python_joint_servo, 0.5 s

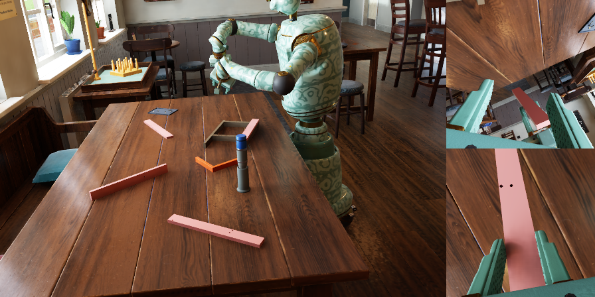R joints 113 24 -100 103 142 -122 44, 459 -126 194, -8 -27 -96, -97 26 1, 34. L joints 70 59 -58 112 130 -69 -66, 485 143 203, 8 -79 -61, 79 -33 52, 61. Torso joints 254. Base. Camera 568 2024 683, -4 -92 -39, -100 7 -6
right.servo_j([1.971, 0.421, -1.747, 1.790, 2.485, -2.132, 0.768])
right.gripper.move(0.034)
left.servo_j([1.219, 1.029, -1.013, 1.949, 2.271, -1.207, -1.153])
left.gripper.move(0.061)
torso.move(0.254)
base.move(0.000, 0.000, 0.000)

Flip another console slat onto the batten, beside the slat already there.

right.servo_j([1.864, 0.557, -1.349, 1.817, 2.245, -1.892, 0.449])
right.gripper.move(0.024)
left.servo_j([1.145, 1.002, -0.982, 1.939, 2.297, -1.139, -1.259])
left.gripper.move(0.062)
